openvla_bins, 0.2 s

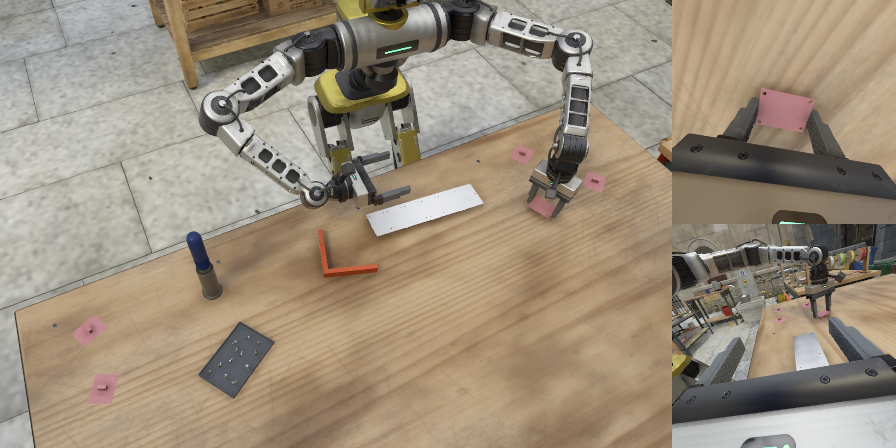R 144 -125 1303, 94 -28 22, 35 75 -56, 110. L 548 -49 1413, -1 60 80, -74 -54 40, 62. Base. Camera 1876, 0 -60 -80

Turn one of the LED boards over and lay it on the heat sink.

128 128 128 128 128 128 255 128 128 128 128 128 128 130 128 128 128
